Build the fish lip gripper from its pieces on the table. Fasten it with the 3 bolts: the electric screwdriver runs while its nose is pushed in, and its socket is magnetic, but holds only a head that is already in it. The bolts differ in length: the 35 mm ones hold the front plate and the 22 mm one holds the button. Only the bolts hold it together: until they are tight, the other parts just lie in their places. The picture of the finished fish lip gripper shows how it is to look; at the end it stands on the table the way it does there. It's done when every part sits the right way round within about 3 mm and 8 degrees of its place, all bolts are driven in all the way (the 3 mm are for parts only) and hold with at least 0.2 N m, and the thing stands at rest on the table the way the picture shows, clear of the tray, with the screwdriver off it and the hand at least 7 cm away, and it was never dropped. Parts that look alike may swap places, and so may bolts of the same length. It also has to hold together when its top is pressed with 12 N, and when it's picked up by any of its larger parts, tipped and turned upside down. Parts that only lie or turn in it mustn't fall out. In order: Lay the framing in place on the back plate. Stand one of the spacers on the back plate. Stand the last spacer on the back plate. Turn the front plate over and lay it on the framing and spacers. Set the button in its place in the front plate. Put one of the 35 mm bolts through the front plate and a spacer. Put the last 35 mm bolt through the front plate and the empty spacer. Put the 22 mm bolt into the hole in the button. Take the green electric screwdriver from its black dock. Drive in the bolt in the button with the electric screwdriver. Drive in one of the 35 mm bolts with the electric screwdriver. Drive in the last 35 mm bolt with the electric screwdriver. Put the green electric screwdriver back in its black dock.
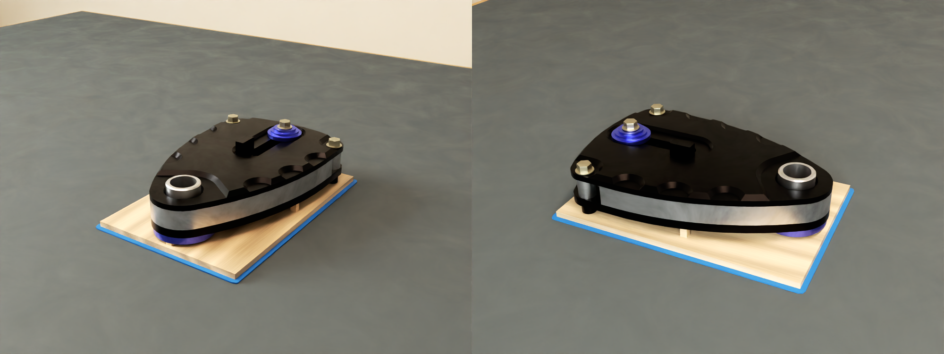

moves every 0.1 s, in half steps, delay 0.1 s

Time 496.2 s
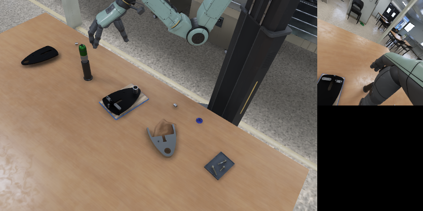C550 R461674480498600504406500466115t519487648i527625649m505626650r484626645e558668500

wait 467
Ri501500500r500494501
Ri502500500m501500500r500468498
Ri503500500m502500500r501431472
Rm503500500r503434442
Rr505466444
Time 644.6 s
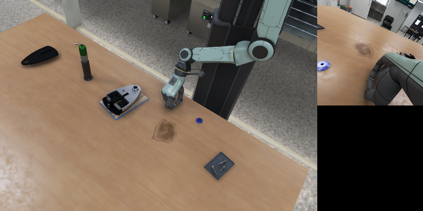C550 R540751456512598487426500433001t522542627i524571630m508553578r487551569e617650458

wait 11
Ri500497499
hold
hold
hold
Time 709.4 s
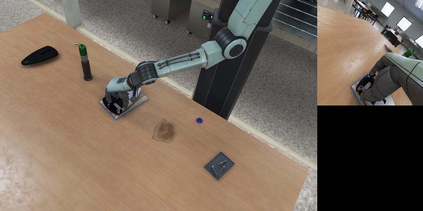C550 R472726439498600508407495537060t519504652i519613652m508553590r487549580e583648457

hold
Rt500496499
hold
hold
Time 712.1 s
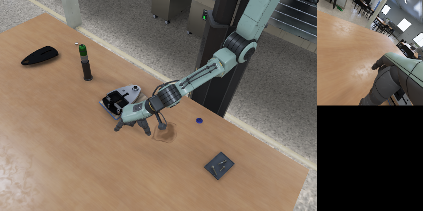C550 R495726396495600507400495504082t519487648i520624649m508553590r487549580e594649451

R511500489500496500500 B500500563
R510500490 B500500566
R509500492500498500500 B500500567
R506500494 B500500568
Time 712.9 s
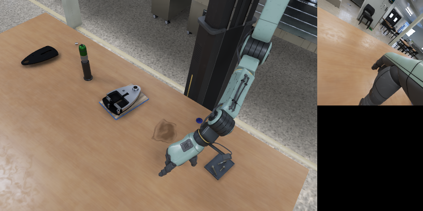C550 R543726357493600505408495461082t519487648i520624649m508553590r487549580e609649449

R494500503499502499500 B500500561
R491500503 B500500558
R489500506500502500500 B500500554
R486500506500504500500 B500500549
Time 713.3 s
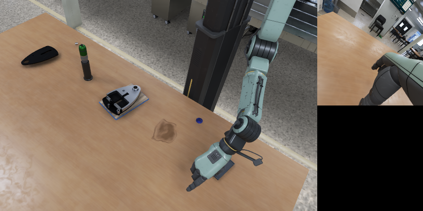C550 R566726348493600503416495445082t519487648i520624649m508553590r487549580e615649450

R483500505500504500500 B500500544
R479500504500504500500 B500500538
R476500504500506500500 B500500532
R474498505500506500500 B500500527
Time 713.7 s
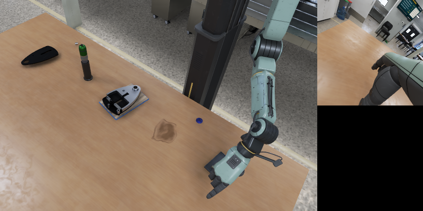C550 R579726345492600502422495438082t519487648i520624649m508553590r487549580e618648451

R474498505500504500500 B500500521
R474500505500504500500 B500500513
R472500505500506500500 B500500506
R472500503500506500500 B499500502
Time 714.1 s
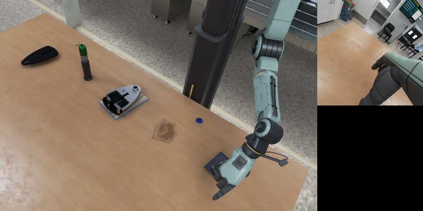C550 R581726345492600502423496436082t519487648i520624649m508553590r487549580e618648451

R477500503500506500500 B495500500
R484500504 B490500499
R490498504 B484500499
B479500500
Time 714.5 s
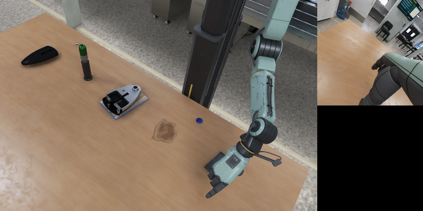C550 R575727347493600503421496439082t519487648i520624649m508553590r487549580e614648453

B475500500
R499500501 B470500500
B465500500
B461500500
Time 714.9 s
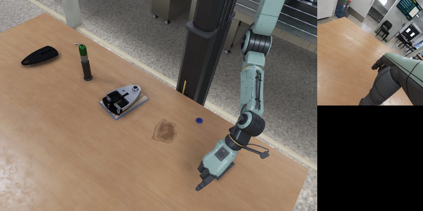C550 R565726354492600503421496439082t519487648i520624649m508553590r487549580e604648461

B458500500
B454500500
B450500499
B446500499
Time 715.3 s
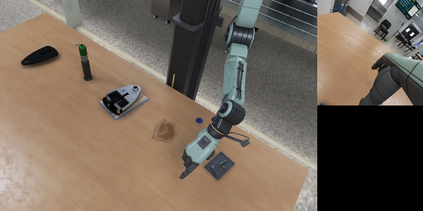C550 R549726366493600502421496439082t519487648i520624649m508553590r487549580e588648473

B444500500
B442500500
B439500500
B437500500
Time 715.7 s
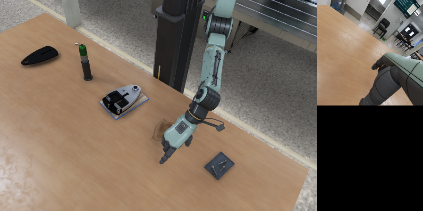C550 R529726382493600502421496439082t519487648i520624649m508553590r487549580e567648489

B436500500
B435500500
B435500500
B435500499
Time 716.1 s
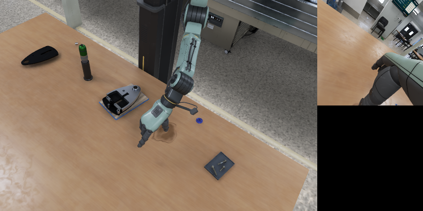C550 R506726399493600502421496439082t519487648i520624649m508553590r487549580e545648506

R500500500 B435500499
B435500500
B436500500
B438500500
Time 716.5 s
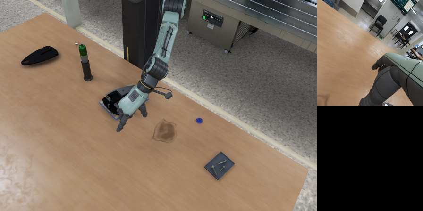C550 R483726417493600502421496439082t519487648i520624649m508553590r487549580e522648524

B440500500
B442500500
B444500500
B447500499
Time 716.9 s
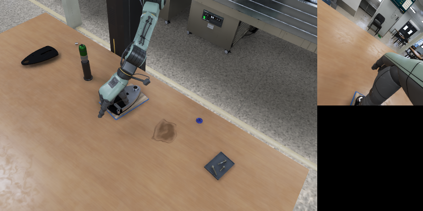C550 R462726433493600502421496439082t519487648i520624649m508553590r487549580e501648540

B450500499
B454500500
B458500500
B462500500
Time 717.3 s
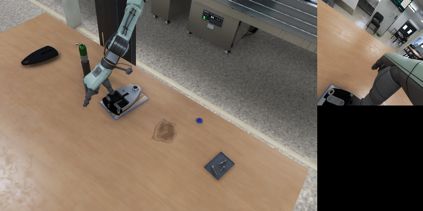C550 R445726446493600502421496439082t519487648i520624649m508553590r487549580e485648552

B467500500
B471500500
B475500500
B480500500
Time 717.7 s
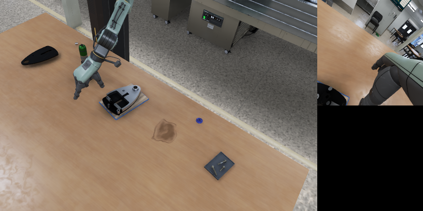C550 R433726455493600502421496439082t519487648i520624649m508553590r487549580e474648560

B485500500
B491500500
B496500500
hold
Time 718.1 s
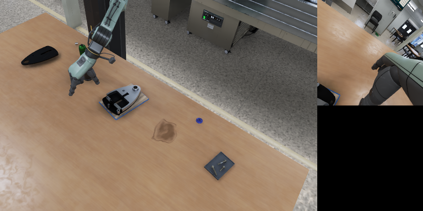C550 R429726458493600502421496439082t519487648i520624649m508553590r487549580e471648563

hold
hold
hold
hold
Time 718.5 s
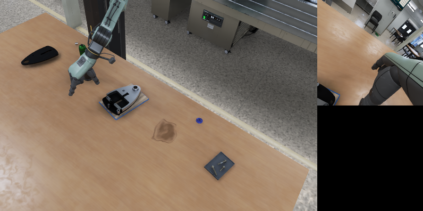C550 R429726458493600502421496439082t519487648i520624649m508553590r487549580e471648563

hold
hold
hold
hold
